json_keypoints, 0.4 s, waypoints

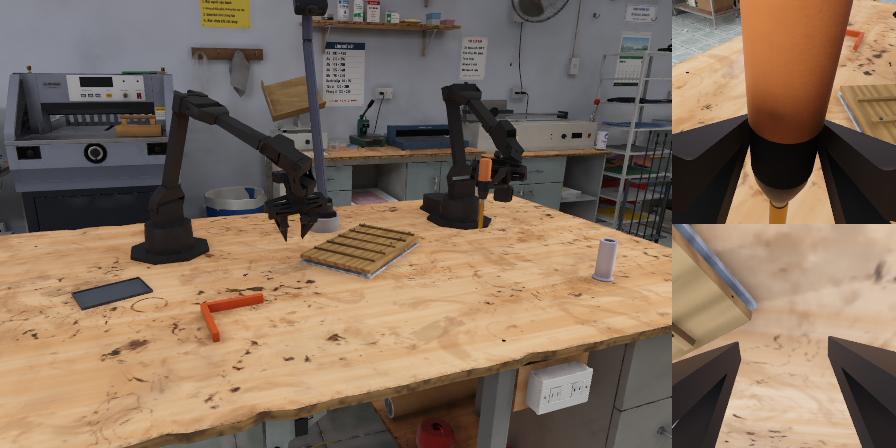R 291 -176 848, -37 0 -93, 15 -99 -6, 43. L 368 324 957, 47 -82 -31, -87 -50 -1, 30. Camera 1417 -471 1230, -90 33 -29, 34 94 1
{"right": {"points": [335.7, -175.9, 959.4, 286.5, -144.6, 849.9, 295.7, -206.6, 846.0]}, "left": {"points": [311.2, 423.2, 994.0, 346.3, 311.9, 956.4, 389.7, 336.6, 957.0]}}

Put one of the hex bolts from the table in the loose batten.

{"right": {"points": [364.4, -292.0, 922.6, 318.4, -240.5, 821.2, 298.6, -287.2, 819.2]}, "left": {"points": [311.3, 423.1, 993.8, 350.9, 314.4, 956.3, 385.3, 334.0, 956.7]}}
